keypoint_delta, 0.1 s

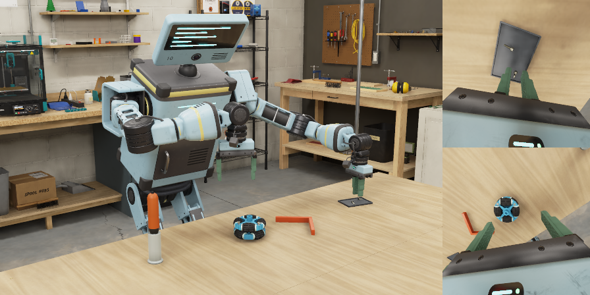R 44 483 1705, 0 100 0, -99 0 -11, 100. L 548 670 2103, 0 100 0, -44 0 90, 21. Base. Camera 707, 0 22 98, 100 1 0

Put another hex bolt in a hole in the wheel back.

L500502500504500493496500507 B500500500
